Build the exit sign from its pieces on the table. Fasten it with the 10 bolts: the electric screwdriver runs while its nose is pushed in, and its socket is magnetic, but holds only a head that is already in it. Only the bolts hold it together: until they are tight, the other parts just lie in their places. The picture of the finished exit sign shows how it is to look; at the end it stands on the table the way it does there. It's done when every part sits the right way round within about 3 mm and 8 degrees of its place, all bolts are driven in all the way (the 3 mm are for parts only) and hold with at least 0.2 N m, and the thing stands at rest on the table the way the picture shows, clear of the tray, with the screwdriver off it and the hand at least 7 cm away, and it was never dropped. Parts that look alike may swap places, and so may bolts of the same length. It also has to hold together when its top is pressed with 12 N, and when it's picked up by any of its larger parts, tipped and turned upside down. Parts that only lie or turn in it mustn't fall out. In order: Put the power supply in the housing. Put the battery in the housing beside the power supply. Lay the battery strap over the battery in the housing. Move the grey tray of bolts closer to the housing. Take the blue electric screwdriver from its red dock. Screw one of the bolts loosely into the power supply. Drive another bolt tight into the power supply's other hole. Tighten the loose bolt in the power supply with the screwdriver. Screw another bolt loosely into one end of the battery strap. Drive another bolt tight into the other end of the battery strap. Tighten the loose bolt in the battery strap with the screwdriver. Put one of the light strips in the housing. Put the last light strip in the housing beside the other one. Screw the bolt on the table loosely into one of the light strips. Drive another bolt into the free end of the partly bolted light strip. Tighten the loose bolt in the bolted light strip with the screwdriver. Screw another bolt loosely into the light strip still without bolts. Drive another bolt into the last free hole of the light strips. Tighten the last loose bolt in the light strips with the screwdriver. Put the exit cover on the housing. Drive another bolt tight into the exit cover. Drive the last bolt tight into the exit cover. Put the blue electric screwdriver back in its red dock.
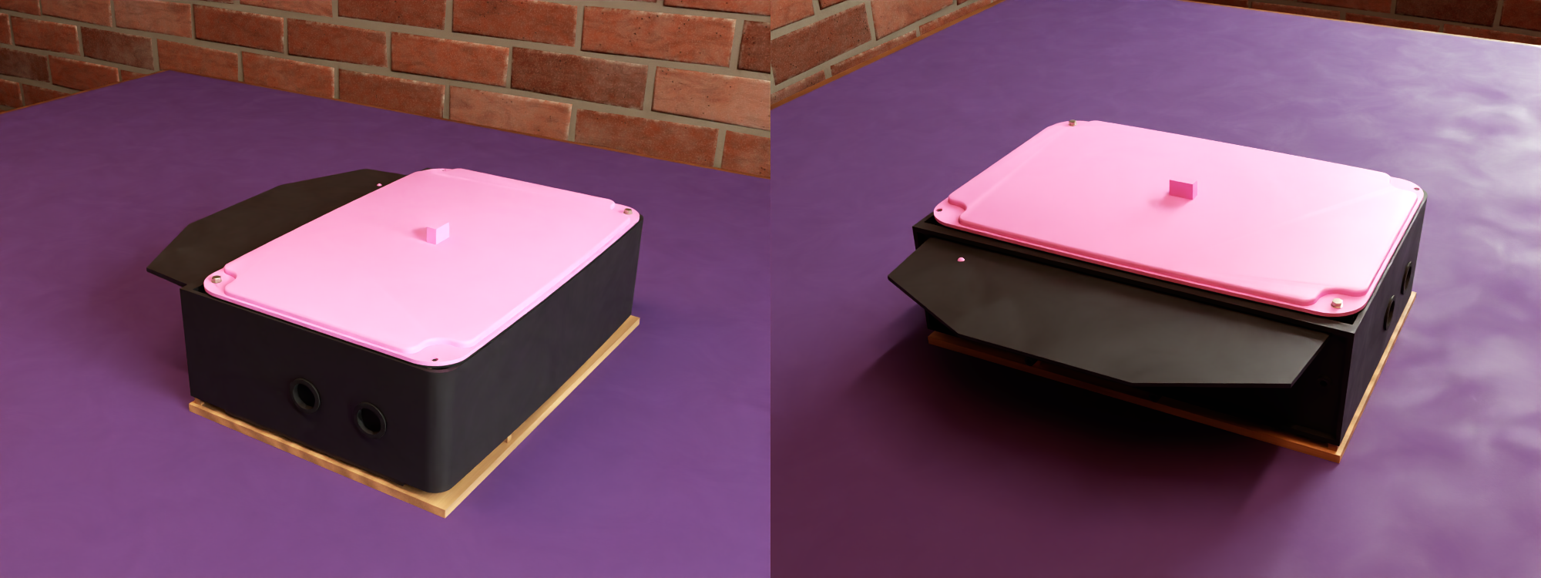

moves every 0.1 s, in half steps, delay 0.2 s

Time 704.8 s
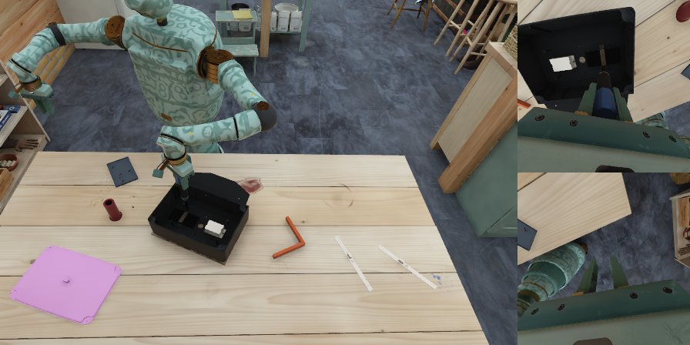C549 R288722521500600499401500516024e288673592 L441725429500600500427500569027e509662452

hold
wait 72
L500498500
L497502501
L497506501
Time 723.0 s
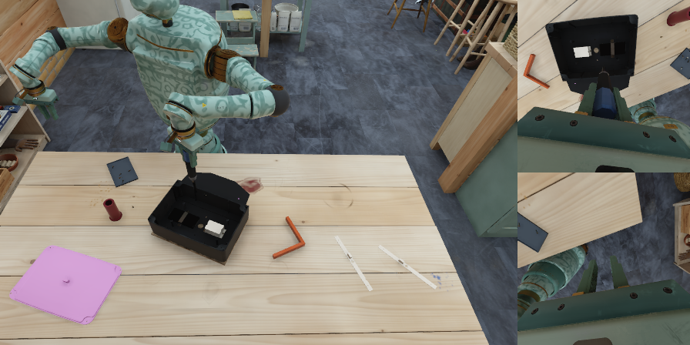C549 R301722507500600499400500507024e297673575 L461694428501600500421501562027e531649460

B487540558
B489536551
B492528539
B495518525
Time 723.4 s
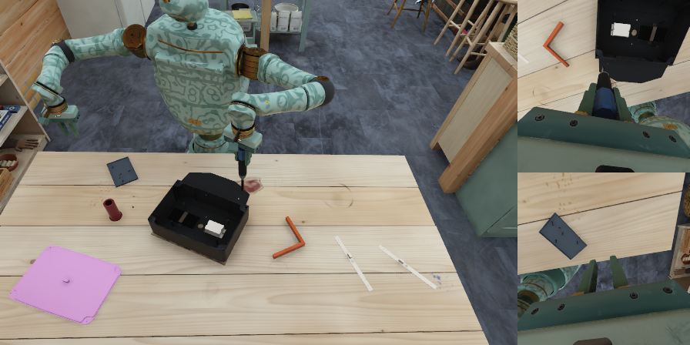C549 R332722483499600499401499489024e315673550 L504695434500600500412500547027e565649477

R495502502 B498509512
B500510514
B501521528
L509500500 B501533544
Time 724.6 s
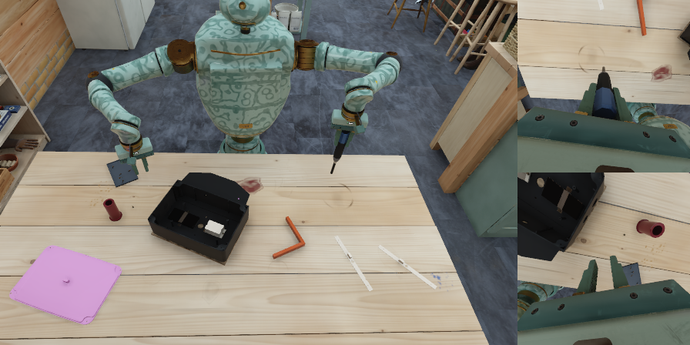C549 R408722442500600499411499454024e367673499 L586695459500600500401500512027e627649519

B507517525
B511528541
B514537553
B516542561
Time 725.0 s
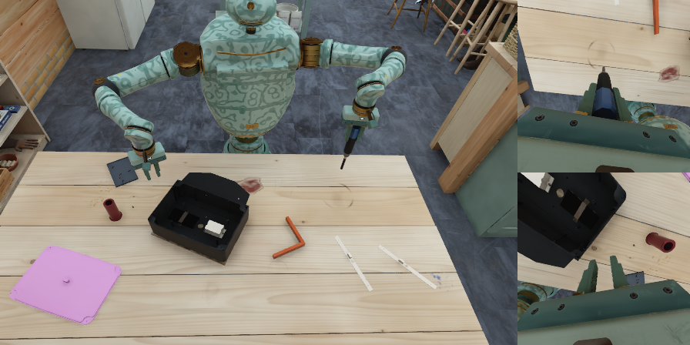C549 R426723433501600499416500446024e380673487 L601694465501600500400501504027e637649528

B516543563
B515541559
B513534550
B510525537
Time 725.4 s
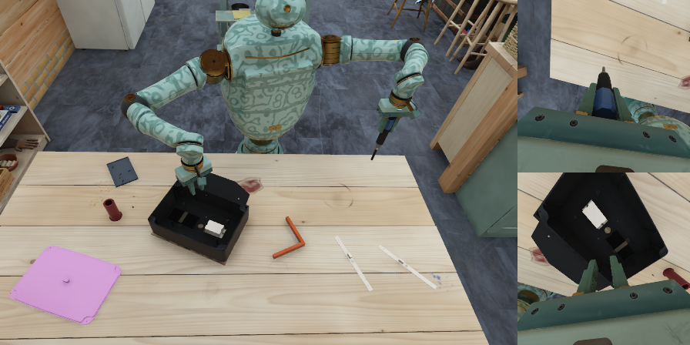C549 R465722421500600499425500433024e414673464 L633694481500600500401500487027e660649551

B506514520
B504506510
B506507513
B511513523
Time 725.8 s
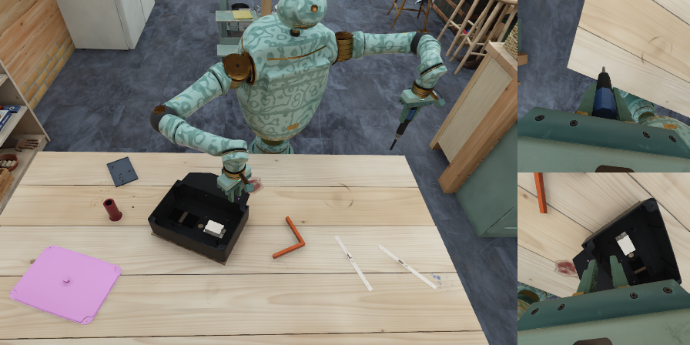C549 R488722417500600499432499426024e429673456 L650694493500600500403500478027e668649562

B516519534
B520524542
B522527549
B523528552
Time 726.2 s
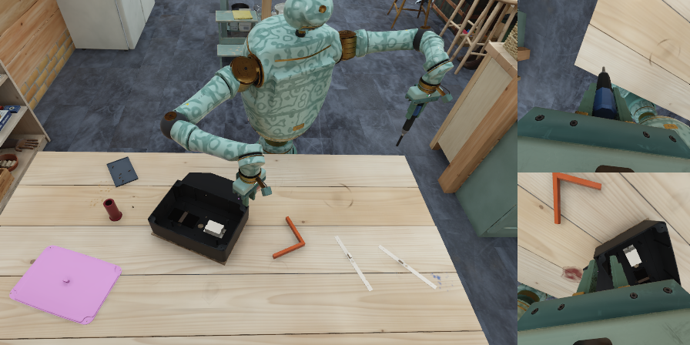C549 R508722412500600499438500421024e450673445 L663695501500600500405500470027e676649573

B523529552
B523528549
B520524543
B516519535
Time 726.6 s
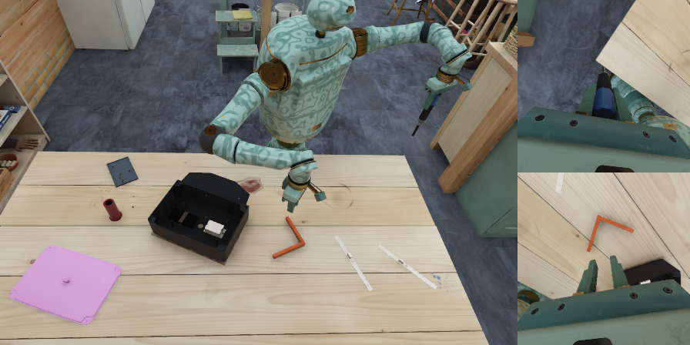C549 R551722408500600499453499412024e483673432 L688695522500600500411500454027e687649593

B511513524
B506507512
hold
hold
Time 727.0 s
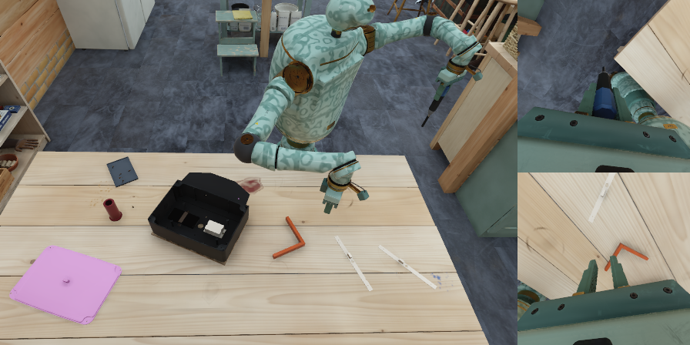C549 R570722408500600499460499408024e501673427 L698695533500600500415500447027e692649604

hold
hold
hold
hold
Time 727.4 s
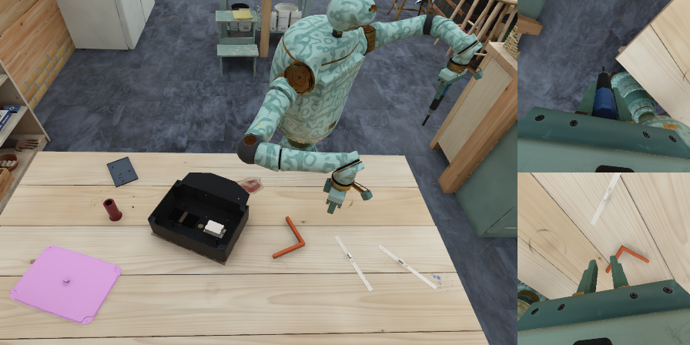C549 R570722408501600499460500408024e501673427 L698694533500600500415500447027e692649604

hold
hold
hold
hold
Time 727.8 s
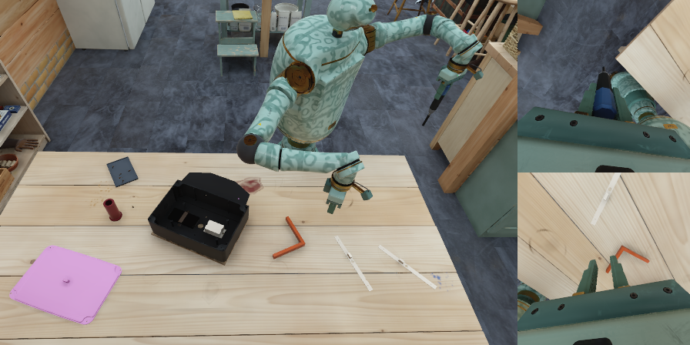C549 R569722408501600499460500408024e501673427 L698695533500600500415500447027e692649604

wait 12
R504504497500504500500
R516520486500514500500
R528538474500528500500
R542556465500540500500
R550566458500546500500
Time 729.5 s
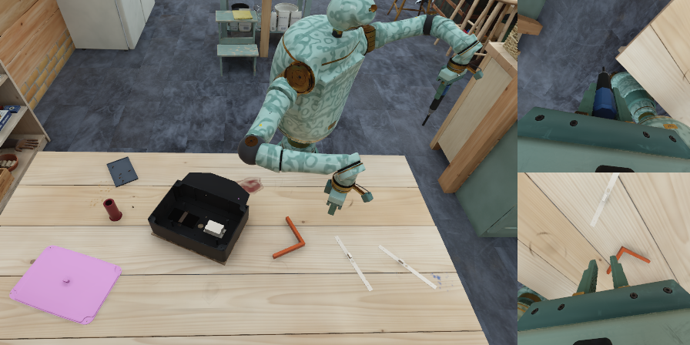C549 R573727405500600499450500414024e505676426 L698694533500600500415500447027e692649604

R555568456498548499500
R553568455498548499500
R552568454498548499500
R547564454498546499500
